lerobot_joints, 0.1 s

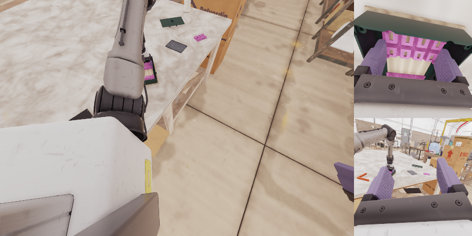R joints 107 26 -117 90 -129 -64 36, 513 31 1158, -32 88 34, 93 21 31, 76. L joints -30 117 -80 89 42 34 -27, 28 759 793, 1 -1 -100, 99 11 1, 85. Torso joints 248. Base. Camera 167 60 1375, 5 42 -91, 99 -12 0
{"right_j1.pos": 107.2, "right_j2.pos": 25.6, "right_j3.pos": -117.0, "right_j4.pos": 90.5, "right_j5.pos": -128.9, "right_j6.pos": -63.5, "right_j7.pos": 35.9, "right_grip.pos": 81, "left_j1.pos": -30.4, "left_j2.pos": 117.1, "left_j3.pos": -80.5, "left_j4.pos": 89.3, "left_j5.pos": 42.5, "left_j6.pos": 33.9, "left_j7.pos": -26.7, "left_grip.pos": 90, "t1.pos": 247.6, "forward.pos": 0.0, "left.pos": 0.0, "turn_left.pos": 0.0}

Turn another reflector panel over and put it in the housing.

{"right_j1.pos": 107.3, "right_j2.pos": 25.5, "right_j3.pos": -117.0, "right_j4.pos": 90.4, "right_j5.pos": -128.8, "right_j6.pos": -63.5, "right_j7.pos": 35.9, "right_grip.pos": 81, "left_j1.pos": -30.7, "left_j2.pos": 117.0, "left_j3.pos": -80.2, "left_j4.pos": 89.0, "left_j5.pos": 42.3, "left_j6.pos": 33.9, "left_j7.pos": -26.4, "left_grip.pos": 100, "t1.pos": 247.4, "forward.pos": 0.0, "left.pos": 0.0, "turn_left.pos": 0.0}
